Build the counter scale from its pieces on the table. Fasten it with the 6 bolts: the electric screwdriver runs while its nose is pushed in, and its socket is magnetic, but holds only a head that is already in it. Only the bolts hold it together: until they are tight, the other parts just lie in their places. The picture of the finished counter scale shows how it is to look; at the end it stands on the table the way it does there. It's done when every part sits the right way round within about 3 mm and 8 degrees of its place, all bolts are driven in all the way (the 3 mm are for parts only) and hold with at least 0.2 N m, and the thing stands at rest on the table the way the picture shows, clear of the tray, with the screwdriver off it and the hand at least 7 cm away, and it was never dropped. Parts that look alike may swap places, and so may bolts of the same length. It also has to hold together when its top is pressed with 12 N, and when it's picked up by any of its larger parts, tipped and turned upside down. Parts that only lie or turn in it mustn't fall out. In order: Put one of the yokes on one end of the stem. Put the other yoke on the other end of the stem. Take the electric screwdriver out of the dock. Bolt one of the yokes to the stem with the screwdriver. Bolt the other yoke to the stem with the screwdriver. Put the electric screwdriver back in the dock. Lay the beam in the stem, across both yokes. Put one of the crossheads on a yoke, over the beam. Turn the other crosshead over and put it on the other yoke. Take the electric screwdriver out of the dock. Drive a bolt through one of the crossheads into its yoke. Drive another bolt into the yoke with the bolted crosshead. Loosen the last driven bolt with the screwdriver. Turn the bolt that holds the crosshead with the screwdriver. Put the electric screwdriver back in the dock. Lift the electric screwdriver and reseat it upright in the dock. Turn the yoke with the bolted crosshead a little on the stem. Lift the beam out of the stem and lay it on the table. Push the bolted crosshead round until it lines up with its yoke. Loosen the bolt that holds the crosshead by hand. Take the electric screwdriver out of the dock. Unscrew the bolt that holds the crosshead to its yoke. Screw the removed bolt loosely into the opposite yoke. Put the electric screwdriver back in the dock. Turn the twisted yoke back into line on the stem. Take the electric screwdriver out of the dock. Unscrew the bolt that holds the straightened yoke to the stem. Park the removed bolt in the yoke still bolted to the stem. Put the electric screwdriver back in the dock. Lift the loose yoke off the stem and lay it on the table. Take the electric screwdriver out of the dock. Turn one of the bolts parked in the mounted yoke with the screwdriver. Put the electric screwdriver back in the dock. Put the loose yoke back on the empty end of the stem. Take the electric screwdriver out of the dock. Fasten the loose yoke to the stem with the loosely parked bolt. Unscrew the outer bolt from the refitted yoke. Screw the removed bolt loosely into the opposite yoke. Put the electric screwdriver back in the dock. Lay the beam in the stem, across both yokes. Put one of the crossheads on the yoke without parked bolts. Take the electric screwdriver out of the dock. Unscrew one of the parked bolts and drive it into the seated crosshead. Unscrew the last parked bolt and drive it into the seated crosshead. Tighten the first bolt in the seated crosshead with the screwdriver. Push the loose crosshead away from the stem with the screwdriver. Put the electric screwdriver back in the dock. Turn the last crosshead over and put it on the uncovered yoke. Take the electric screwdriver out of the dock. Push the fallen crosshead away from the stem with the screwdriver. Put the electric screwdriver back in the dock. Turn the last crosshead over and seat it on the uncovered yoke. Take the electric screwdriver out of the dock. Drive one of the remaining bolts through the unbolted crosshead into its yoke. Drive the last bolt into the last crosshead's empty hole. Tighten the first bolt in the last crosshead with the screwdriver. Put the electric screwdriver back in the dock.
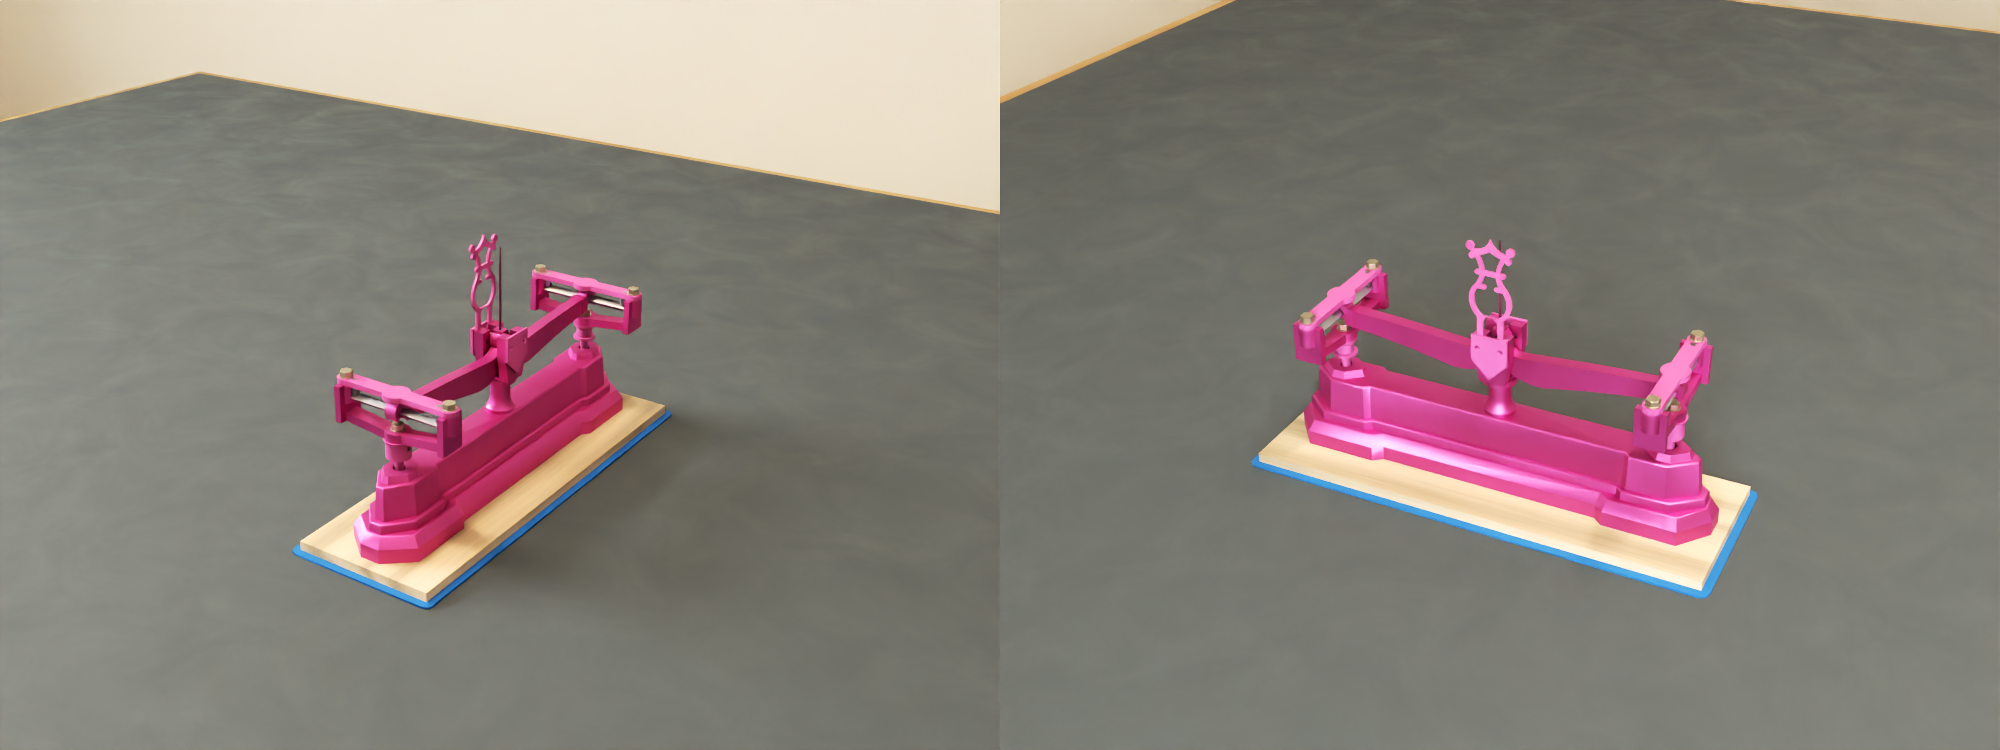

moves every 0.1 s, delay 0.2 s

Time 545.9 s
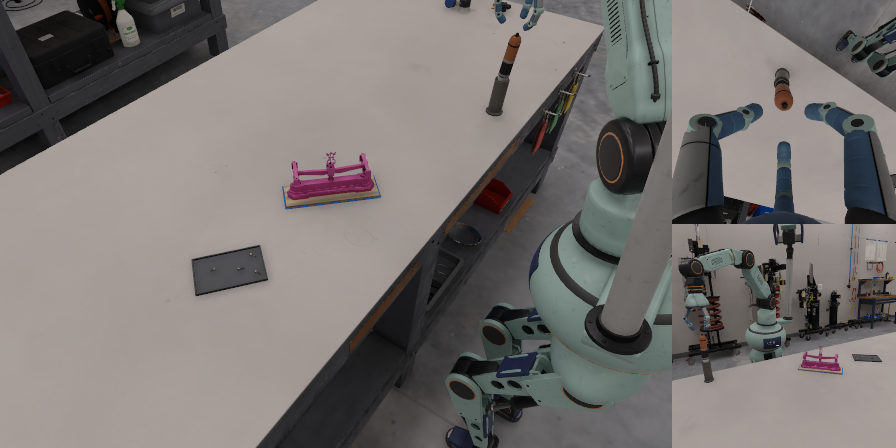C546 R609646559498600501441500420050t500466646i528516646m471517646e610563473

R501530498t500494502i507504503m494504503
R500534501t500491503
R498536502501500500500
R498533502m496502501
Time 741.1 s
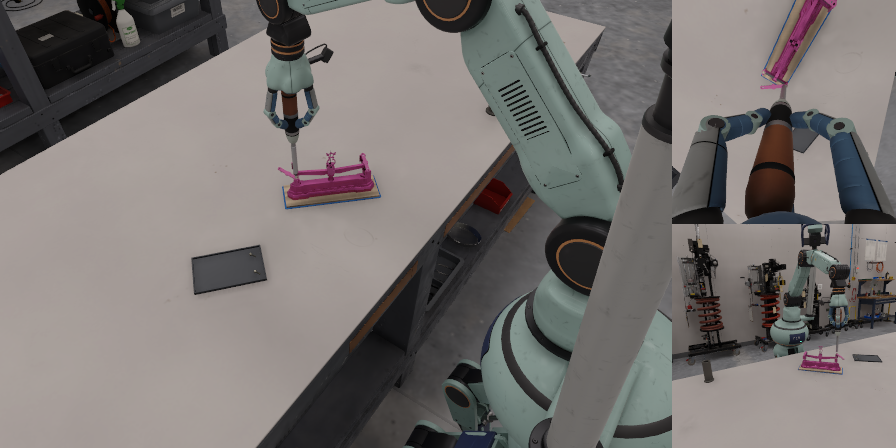C546 R475654462497600503518503402022t500475645i514507644m485506644e538563405

hold
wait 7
Ri477478479
hold
hold
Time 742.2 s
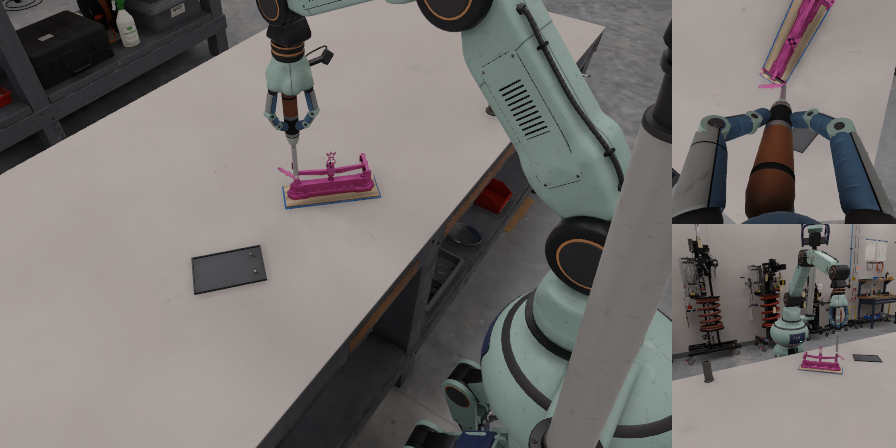C546 R475654462497600503518503402022t500475645i514507644m485506644e538563406

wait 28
R500500500
R500501500
R500502500
R500503500
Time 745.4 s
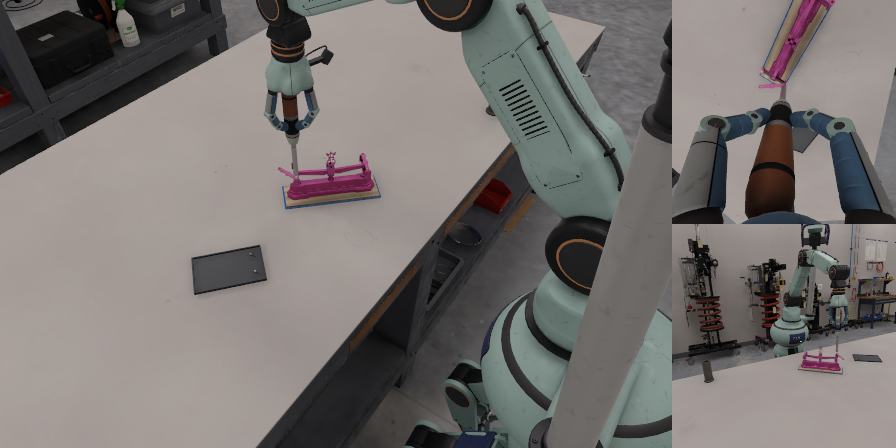C546 R475654462497600503518503402022t500475645i514507644m485506644e538563406

R500503500
R500503500
R500503500
R500499500
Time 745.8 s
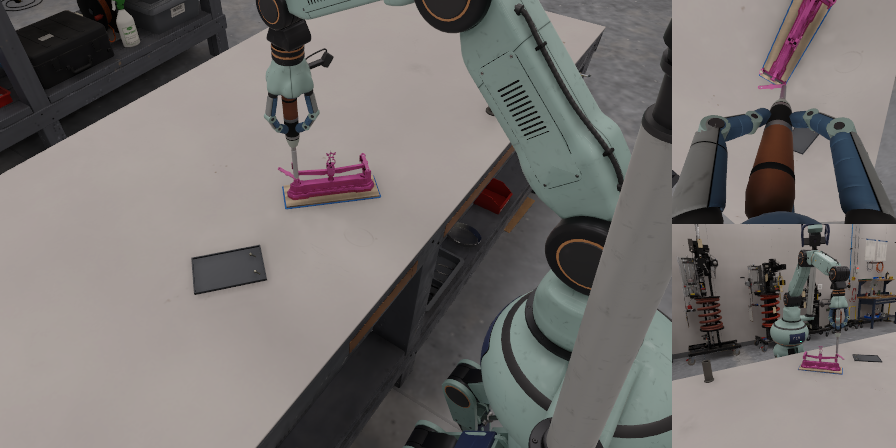C546 R475656462497600503518503402022t500475645i514507644m485506644e538563406

hold
hold
hold
hold
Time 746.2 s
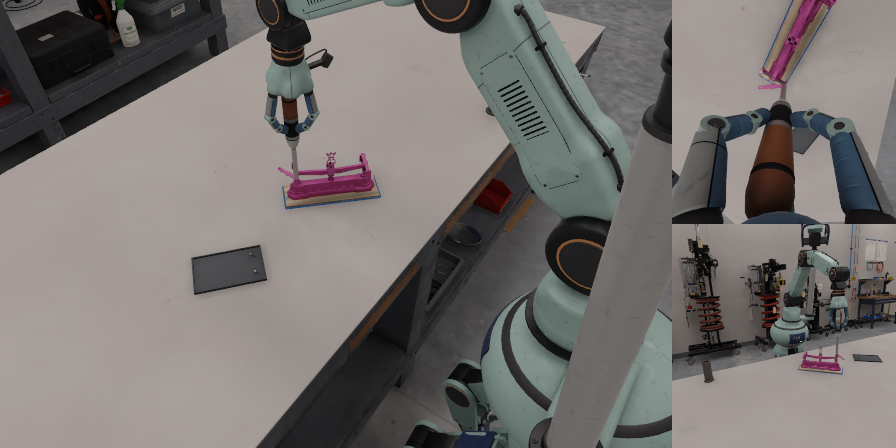C546 R475656462497600503518503402022t500475645i514507644m485507644e538564406

hold
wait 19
R501500500
R501503500
R501506500
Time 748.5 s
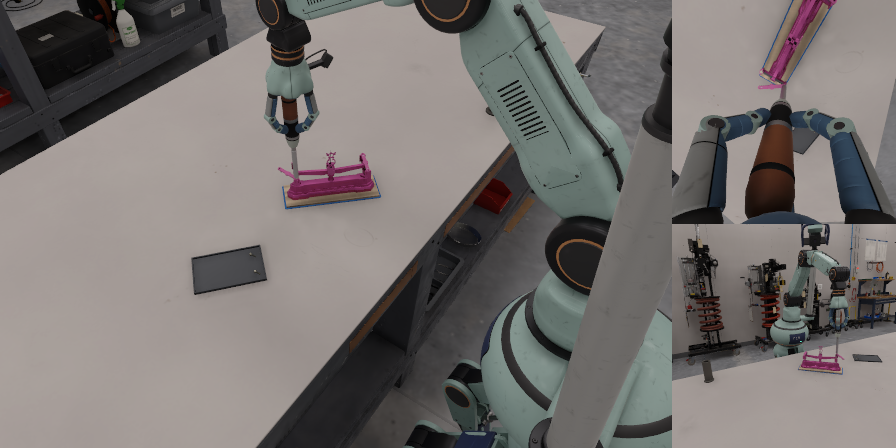C546 R475656462497600503518503402022t500475645i514507644m485507644e538563406

R500510500
R499506501
R500500501
R500498500
